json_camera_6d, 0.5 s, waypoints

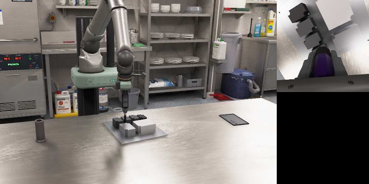R -64 53 1384, -1 93 37, 7 37 -93, 31. Base. Camera 595, 2 -96 -29
{"arm": {"position": [-0.064, 0.053, 1.384], "rotation": [0.998, -0.015, 0.068, 0.069, 0.372, -0.926], "gripper": 0.031}, "base": [0.000, 0.000, 0.000]}

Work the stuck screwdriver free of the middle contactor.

{"arm": {"position": [-0.064, 0.058, 1.385], "rotation": [0.998, -0.023, 0.065, 0.069, 0.406, -0.911], "gripper": 0.001}, "base": [0.000, 0.000, 0.000]}
